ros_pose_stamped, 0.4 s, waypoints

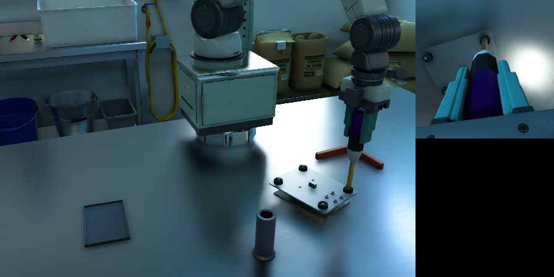R 469 125 949, -1 0 -100, 97 24 -1, 32. Camera 1160 -483 1364, -84 30 -44, 34 94 -1
pose: {position: {x: 0.4691, y: 0.1247, z: 0.9494}, orientation: {x: -0.615, y: -0.788, z: 0.002, w: 0.002}}
gripper: {position: 0.0323}

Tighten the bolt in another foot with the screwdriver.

pose: {position: {x: 0.4686, y: 0.1249, z: 0.9509}, orientation: {x: -0.617, y: -0.787, z: -0.001, w: 0.001}}
gripper: {position: 0.0000}
